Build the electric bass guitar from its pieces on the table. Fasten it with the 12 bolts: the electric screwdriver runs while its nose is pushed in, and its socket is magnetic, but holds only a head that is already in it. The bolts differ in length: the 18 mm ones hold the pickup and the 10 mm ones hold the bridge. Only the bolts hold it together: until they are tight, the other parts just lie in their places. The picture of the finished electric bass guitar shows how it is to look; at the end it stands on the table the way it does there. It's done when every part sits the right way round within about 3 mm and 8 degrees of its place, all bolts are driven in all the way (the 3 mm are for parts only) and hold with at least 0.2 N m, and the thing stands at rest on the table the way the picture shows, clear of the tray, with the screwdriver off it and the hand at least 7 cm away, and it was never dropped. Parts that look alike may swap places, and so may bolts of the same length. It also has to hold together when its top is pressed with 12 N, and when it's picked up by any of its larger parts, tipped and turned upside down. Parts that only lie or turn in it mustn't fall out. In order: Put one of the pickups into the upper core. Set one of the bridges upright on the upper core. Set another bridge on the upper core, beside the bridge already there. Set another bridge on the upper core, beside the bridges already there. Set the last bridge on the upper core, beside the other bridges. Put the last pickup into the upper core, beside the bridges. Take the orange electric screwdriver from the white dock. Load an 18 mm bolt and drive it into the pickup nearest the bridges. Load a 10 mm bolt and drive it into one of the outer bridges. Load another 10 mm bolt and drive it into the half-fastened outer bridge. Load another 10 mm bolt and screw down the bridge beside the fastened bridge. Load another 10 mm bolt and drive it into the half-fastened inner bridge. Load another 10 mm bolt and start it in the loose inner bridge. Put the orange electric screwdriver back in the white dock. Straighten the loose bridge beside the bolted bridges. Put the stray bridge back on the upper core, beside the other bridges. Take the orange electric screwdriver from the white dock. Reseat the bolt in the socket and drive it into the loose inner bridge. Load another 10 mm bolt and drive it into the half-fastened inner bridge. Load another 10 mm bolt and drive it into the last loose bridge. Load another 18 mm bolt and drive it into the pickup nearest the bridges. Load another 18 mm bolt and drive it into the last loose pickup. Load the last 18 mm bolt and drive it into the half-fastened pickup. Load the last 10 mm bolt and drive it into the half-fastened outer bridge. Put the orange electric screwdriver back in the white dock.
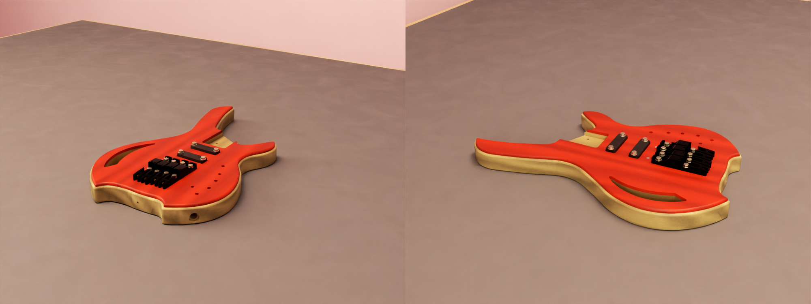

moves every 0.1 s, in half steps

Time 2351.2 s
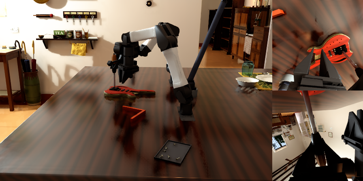C517 R466592652428515432569503427027 L484607622501600504442498581024

hold
hold
hold
hold
hold
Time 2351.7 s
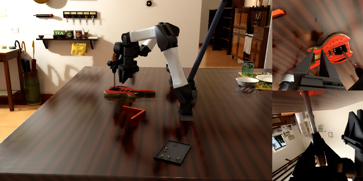C517 R466592652428515432569503427027 L484607622501600504442498581024

hold
hold
hold
R493470495
hold
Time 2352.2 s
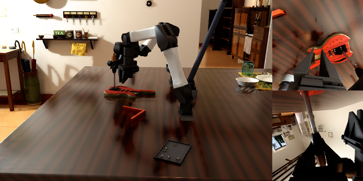C517 R466592652428515432569503427027 L484607622501600504442498581024

R493472495
R493474495
R493476495
R493478495
R493480495
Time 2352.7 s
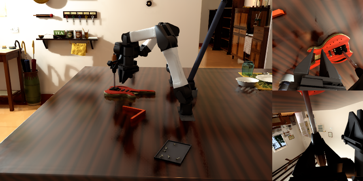C517 R466592652428515432569503427027 L484607622501600504442498581024

R493480495
R493478495
R492478497
hold
hold
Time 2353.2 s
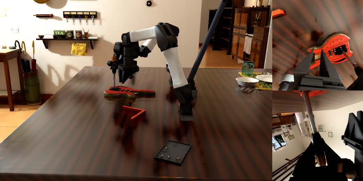C517 R466593652428515432569503427027 L484607622501600504442498581024

hold
hold
hold
hold
hold
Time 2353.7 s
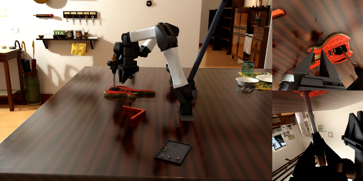C517 R466593652428514432569503427027 L484607622501600504442498581024

hold
hold
hold
hold
hold
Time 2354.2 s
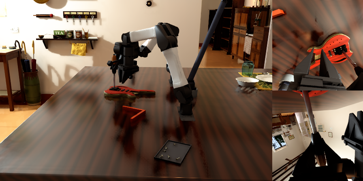C517 R466593652428515432569503427027 L484607622501600504442498581024

hold
hold
hold
hold
hold
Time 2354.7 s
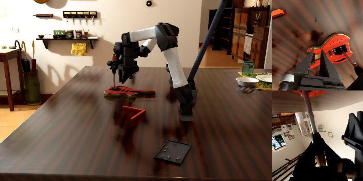C517 R466593652428515432569503427027 L484607622501600504442498581024

hold
hold
hold
hold
hold
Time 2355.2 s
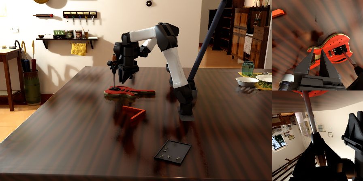C517 R466593652428515432569503427027 L484607622501600504442498581024

hold
hold
hold
hold
hold
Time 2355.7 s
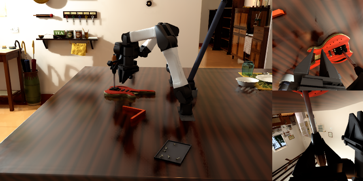C517 R466593652428515432569503427027 L484607622501600504442498581024

hold
hold
hold
hold
hold
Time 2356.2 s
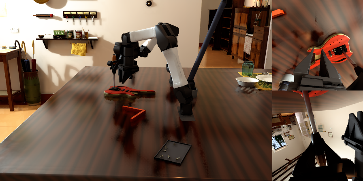C517 R466593652428515432569503427027 L484607622501600504442498581024

hold
hold
hold
hold
hold
